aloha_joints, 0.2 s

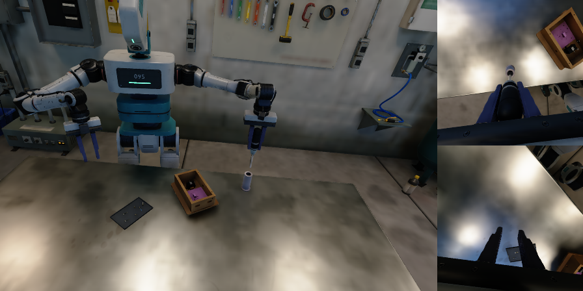R joints 63 48 -57 120 72 -100 39, 434 -186 178, 19 9 -98, -42 91 0, 37. L joints 78 66 -55 74 78 -112 -5, 471 517 257, 0 1 -100, -16 -99 -1, 34. Torso joints 363. Base. Camera 1337 179 855, -81 17 -56, 14 99 9
[1.362, 1.150, -0.959, 1.292, 1.356, -1.950, -0.086, 0.27, 1.097, 0.840, -0.997, 2.103, 1.263, -1.738, 0.678, 0.29, 0.363, 0.000, 0.000, 0.000]

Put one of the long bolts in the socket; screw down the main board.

[1.368, 1.149, -0.957, 1.293, 1.355, -1.957, -0.086, 0.19, 1.096, 0.842, -0.997, 2.104, 1.264, -1.737, 0.678, 0.29, 0.363, 0.000, 0.000, 0.000]
